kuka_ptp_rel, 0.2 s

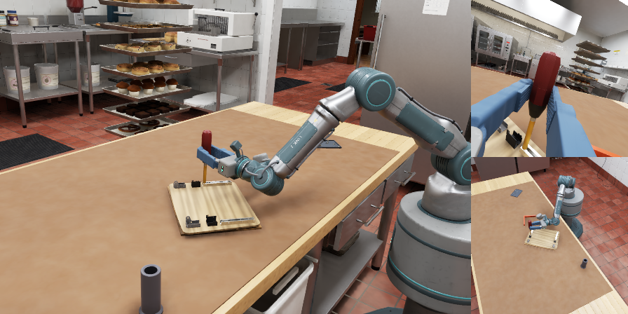R joints -48 52 89 -119 73 -33, 689 415 137, 99 -16 7, -16 -99 0, 30. Torso joints 6. Base. Camera -102 1409 609, 53 -77 -36, -81 -59 7

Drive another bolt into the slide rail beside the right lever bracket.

GRIP(0.4)
